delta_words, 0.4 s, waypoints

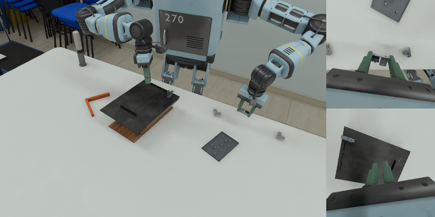R -49 588 835, 12 97 -23, -9 -22 -97, 14. L 392 726 799, -8 99 9, -80 -12 59, 42. Base. Camera 826, 2 67 74, 100 -3 0

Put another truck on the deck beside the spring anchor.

R right 62 up 38 away 40 tipnear 12 ccw 22 tipleft 2 L left 81 up 47 away 11 tipaway 15 ccw 22 tipleft 6 close 10 B500500500
